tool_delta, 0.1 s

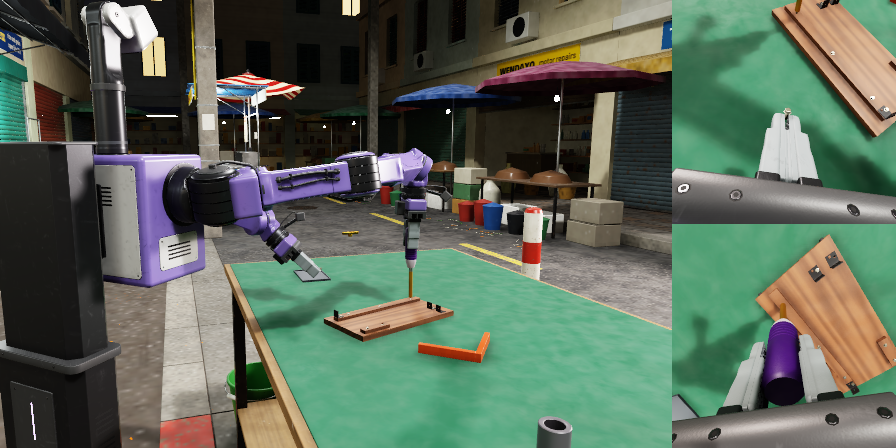R 202 263 1368, -4 100 0, 13 0 -99, 31. L -62 347 1393, 74 67 -6, -8 0 -100, 2. Base. Camera 1203, 0 15 99, 100 0 0

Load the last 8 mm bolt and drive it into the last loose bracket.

R500501504500499500490 L500499501500500500498 B500500500
